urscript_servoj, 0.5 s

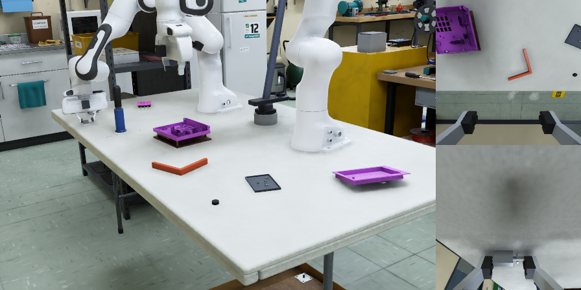R joints -19 39 3 112 30 36 -125, 634 -503 18, 4 32 -95, -99 13 0, 38. L joints 10 -10 7 132 2 58 16, 521 219 317, 0 0 -100, 0 100 0, 80. Camera 1185 1633 555, -48 -82 -31, -86 51 -4
servoj([-0.3344, 0.6872, 0.0455, 1.9484, 0.5187, 0.6276, -2.1887]) # right
rq_move(134) # right
servoj([0.1662, -0.1791, 0.1251, 2.3122, 0.0263, 1.0073, 0.2755]) # left
rq_move(0) # left

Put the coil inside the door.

servoj([-0.3337, 0.6538, 0.0331, 1.9504, 0.4994, 0.6673, -2.1697]) # right
rq_move(166) # right
servoj([0.1844, -0.1990, 0.1328, 2.3664, 0.0183, 0.8987, 0.2041]) # left
rq_move(128) # left
